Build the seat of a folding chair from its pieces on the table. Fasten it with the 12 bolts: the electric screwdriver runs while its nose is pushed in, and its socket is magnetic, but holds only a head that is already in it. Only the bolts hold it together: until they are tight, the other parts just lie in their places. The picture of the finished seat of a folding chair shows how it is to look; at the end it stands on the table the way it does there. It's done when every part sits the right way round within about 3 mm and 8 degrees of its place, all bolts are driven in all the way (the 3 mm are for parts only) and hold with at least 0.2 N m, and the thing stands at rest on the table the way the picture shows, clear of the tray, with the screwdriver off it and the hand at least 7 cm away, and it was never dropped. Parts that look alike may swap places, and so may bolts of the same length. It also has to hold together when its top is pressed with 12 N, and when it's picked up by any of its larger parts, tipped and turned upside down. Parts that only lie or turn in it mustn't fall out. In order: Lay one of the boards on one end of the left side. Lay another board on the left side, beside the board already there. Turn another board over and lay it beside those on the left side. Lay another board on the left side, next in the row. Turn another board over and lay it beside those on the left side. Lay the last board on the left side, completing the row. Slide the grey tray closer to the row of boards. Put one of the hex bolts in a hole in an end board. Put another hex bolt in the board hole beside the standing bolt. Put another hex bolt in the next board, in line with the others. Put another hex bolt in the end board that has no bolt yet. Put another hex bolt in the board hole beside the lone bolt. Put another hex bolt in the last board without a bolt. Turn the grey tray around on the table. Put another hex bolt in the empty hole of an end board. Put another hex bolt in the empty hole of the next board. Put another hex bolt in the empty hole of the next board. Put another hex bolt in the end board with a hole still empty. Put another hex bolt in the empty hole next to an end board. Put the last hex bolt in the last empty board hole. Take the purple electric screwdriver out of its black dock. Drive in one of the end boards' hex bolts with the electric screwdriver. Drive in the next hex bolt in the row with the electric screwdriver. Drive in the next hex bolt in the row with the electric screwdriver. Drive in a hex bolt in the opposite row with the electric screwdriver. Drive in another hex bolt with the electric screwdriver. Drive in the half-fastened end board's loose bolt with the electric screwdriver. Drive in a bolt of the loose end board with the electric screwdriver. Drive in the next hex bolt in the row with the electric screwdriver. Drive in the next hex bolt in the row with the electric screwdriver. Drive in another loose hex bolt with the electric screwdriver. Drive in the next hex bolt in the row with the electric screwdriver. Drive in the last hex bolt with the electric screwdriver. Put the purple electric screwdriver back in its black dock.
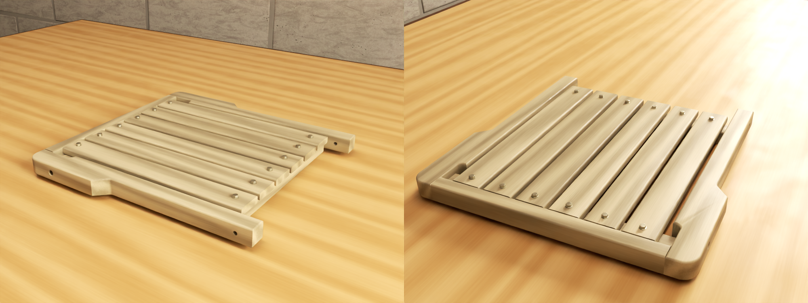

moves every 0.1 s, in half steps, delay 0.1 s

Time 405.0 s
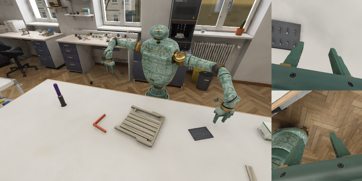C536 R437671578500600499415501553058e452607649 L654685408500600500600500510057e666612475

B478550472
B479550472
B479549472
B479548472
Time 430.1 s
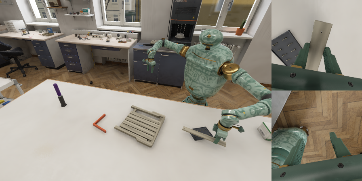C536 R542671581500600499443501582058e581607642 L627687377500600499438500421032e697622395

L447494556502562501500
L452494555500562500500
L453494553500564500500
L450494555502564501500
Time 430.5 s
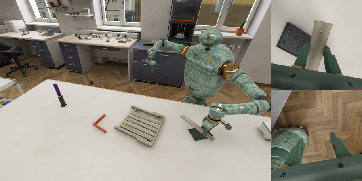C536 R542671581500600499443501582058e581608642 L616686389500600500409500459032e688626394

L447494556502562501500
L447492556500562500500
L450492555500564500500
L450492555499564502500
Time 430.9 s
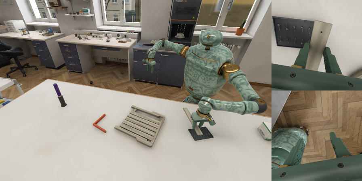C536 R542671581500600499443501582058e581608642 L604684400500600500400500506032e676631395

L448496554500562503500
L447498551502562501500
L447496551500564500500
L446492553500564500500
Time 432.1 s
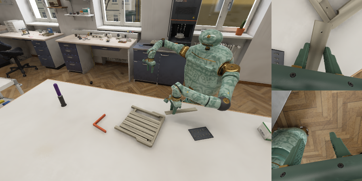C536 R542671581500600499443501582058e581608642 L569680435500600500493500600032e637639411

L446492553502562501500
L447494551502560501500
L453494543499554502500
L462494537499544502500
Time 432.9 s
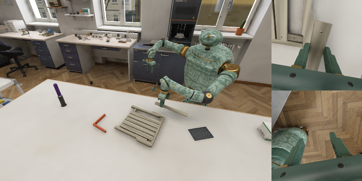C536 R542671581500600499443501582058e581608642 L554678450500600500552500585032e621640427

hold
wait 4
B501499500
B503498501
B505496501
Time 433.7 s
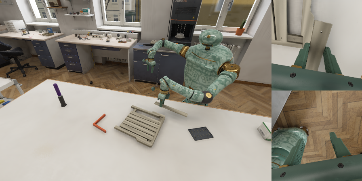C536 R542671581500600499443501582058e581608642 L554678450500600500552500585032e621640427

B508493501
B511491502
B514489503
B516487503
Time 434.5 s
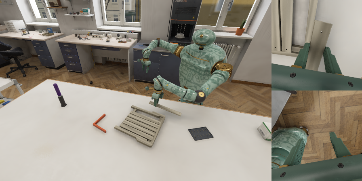C536 R526671583500600499442501582058e562608644 L540678452500600500550500586032e606640430

B524481505
B525480505
B525480504
B525480504
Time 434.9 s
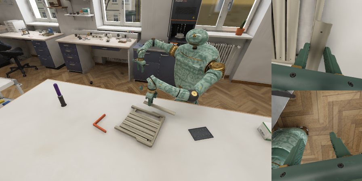C536 R512671584500600499441501581058e548608646 L528678453500600500549500587032e595640432

B524480505
B524481505
B523482504
B521482504
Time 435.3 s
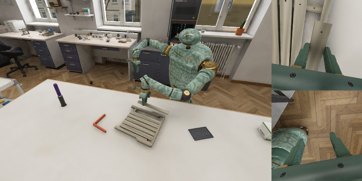C536 R498671585500600499440501580058e534608647 L516678454500600500548500588032e583640434

B520484504
B518486503
B516487502
B513489502
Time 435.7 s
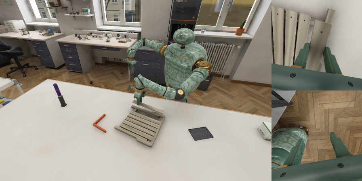C536 R488671586500600499439501579058e523608648 L507679455500600500547500588032e574640436

B511491502
B508494502
B505496501
hold
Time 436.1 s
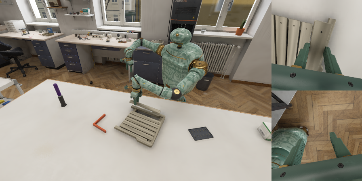C536 R482671586500600499439501579058e518608649 L502679455500600500547500588032e570640437

hold
hold
hold
hold
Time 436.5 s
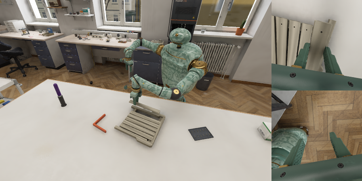C536 R482671586500600499439501579058e517608649 L502678456500600500547500588032e570640437

hold
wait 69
L503504500
L506510499
L511520498
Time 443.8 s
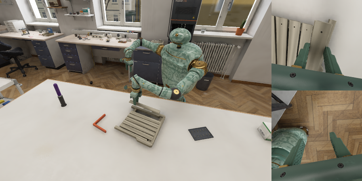C536 R482671586500600499439501579058e518608649 L502679456500600500547500588032e571641437

L514532498
L517544497
L517548493
L517546493
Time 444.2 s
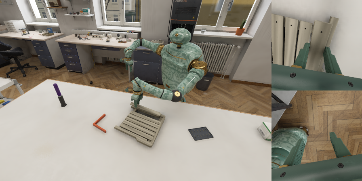C536 R482671586500600499439501579058e518608649 L505687455500600500547500588032e575647436

L515540493
L511528495
L508516496
hold
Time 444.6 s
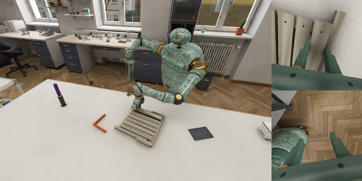C536 R482671586500600499439501579058e518608649 L507695453500600500547500588032e578651436

L503502500
hold
hold
L500498500
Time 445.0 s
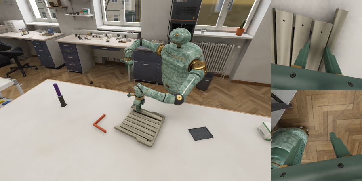C536 R482671586500600499439501579058e518608649 L508696453500600500547500588032e578651436

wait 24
L500502500500502500500
L500504500
L499506502500500503500
L499508502
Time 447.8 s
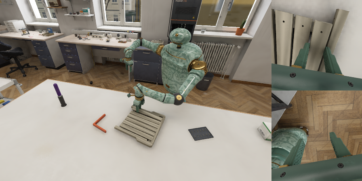C536 R482671586500600499439501579058e518608649 L507696453499600500547500588032e578652436

L502508501500500503500
L502506501502500504500
hold
L500500500502500504500
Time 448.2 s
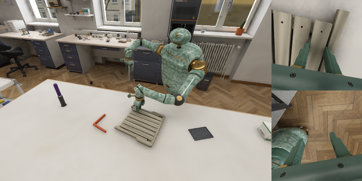C536 R482671586500600499439501579058e517608649 L507698453497600501547500588032e579653436

L500500500
hold
L500500500
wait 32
L501500498
hold
hold
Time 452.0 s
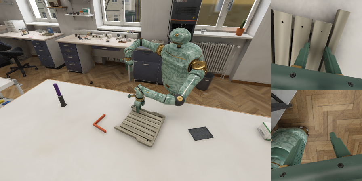C536 R482671586500600499439501579058e518608649 L507698453497600501547500588032e579653436

L503500500
hold
hold
L500500500
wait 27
L500498500500502500514
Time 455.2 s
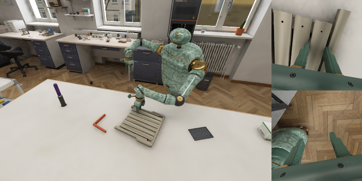C536 R482671586500600499439501579058e518608649 L508698453497600501547501588032e580653436

L500498500500502500508
hold
L502500501
hold
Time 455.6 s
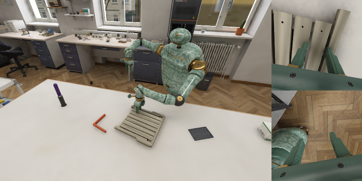C536 R482671586500600499439501579058e518608649 L508698453497600501548500588040e580653436

hold
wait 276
L502492501
L502482501
L503470500
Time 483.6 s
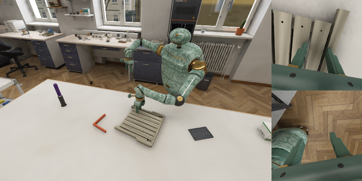C536 R482671586500600499439501579058e518608649 L508696453497600501548500588040e579653435

L507462497
L517456490500496500500
L529456483500494500540
L545460478501492498540
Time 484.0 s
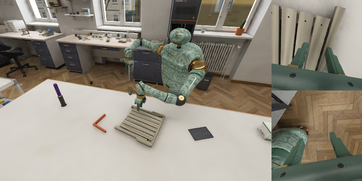C536 R482671586500600499439501579058e518608649 L511688451496600501546501589052e582648430

L562470470501490498540
L578482462501486498530
L590492455501484498500
L594498453501484498500
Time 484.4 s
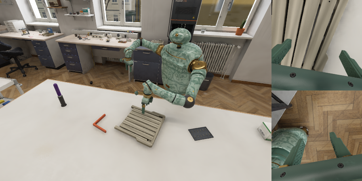C536 R482671586500600499439501579058e518608649 L526684443496600501537501593110e596645420

L593502450500484497500e592494462
L592502452500482497500
L592502452500482497500
L591498454502484497500
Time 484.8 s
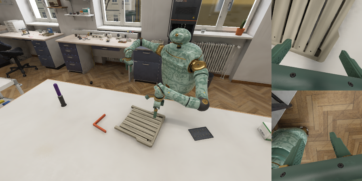C536 R482671586500600499439501579058e518608649 L548684432497600500524501597110e616643412

L592496455502484497500
L595496454500482497500
L599496452500482497500
L598496451501484498500
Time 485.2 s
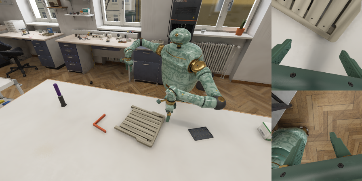C536 R482671586500600499439501579058e518608649 L566683423498600500513500599110e638634409

L592496452501484498500
L592498452500484497500
L594500453500484497500
L594498453500484500500
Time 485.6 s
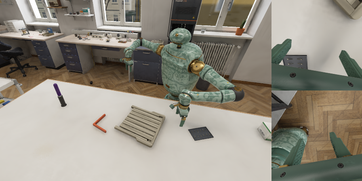C536 R482671586500600499439501579058e518608649 L586683413499600500501500600110e658614412

L595494454500484500500
L590494458501484498500
L581494461501484498500
L568494465498486499500
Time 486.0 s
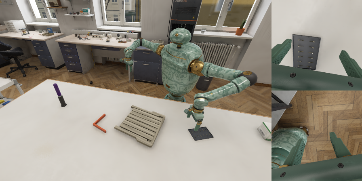C536 R482671586500600499439501579058e518608649 L605682403499600500489500599110e668595420

L558494472498490499500
L543496481500494500500
L526496487500496500500
L512498494
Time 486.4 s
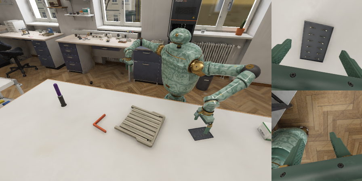C536 R482671586500600499439501579058e518608649 L614682399499600500484500599110e671589425

hold
hold
hold
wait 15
L502504501
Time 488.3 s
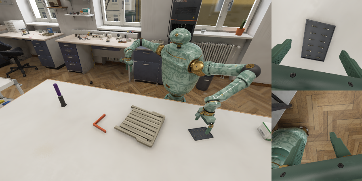C536 R482671586500600499439501579058e518608649 L614682399500600500483500599110e671589425

L505512503
L509526504
L514538505
L520550507
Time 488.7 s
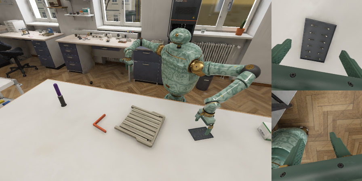C536 R482671586500600499439501579058e518608649 L617688399500600500483500599110e671590424

L523560509
L521562508500498500500
L518554505
L512542504
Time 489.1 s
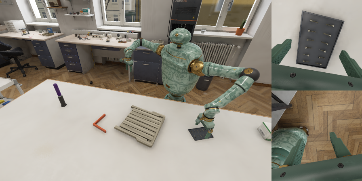C536 R482671586500600499439501579058e518608649 L621700401500600500483500598110e670595422

L507530500
L504520501
L500512500
hold
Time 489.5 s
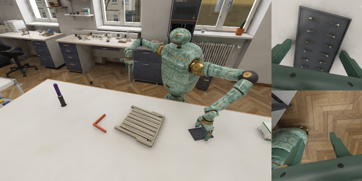C536 R482671586500600499439501579058e518608649 L621705401500600500483500598110e669598420

hold
hold
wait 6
L500500500500500500460
L500500500500500500460
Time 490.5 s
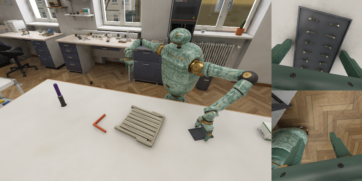C536 R482671586500600499439501579058e517608649 L621705401500600500483500598105e669598420

L500500500500500500460
L501500498500500500490
L501500498500500500490
L503498500500500500490
L500498500
L498494499
L495490494500496500500
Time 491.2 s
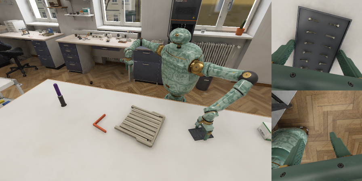C536 R482671586500600499439501579058e517608649 L621705401500600500483500598096e669598420

L485486487500488500500
L473484479500480500500
L463478469498472499500
L451480461497464500500
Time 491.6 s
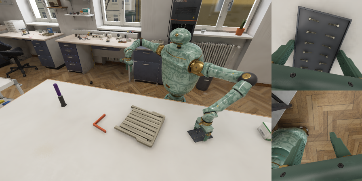C536 R482671586500600499439501579058e518608649 L616703396501600500469500595096e667601418

L441486452499456502500
L434492447500452500500
L427492444499450502500
L427492447499452502500
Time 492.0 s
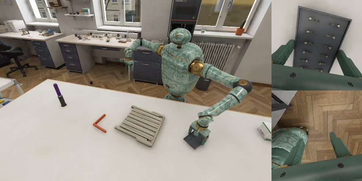C536 R482671586500600499439501579058e518608649 L600702383500600501434500575096e660613413

L434494454499456502500
L442498464497464500500
L449500475497472500500
L458500483499480502500e463528494
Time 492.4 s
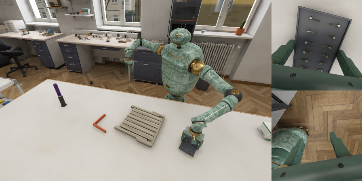C536 R482671586500600499439501579058e518608649 L590703376501600501418500557096e650626411

L471500489499490502500
L481500496497496500500
L492502501
L498498503
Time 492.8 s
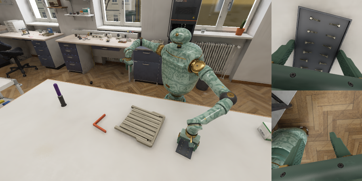C536 R482671586500600499439501579058e517607649 L585705375500600500415500553096e646629410

L500496503
hold
L502496501
hold
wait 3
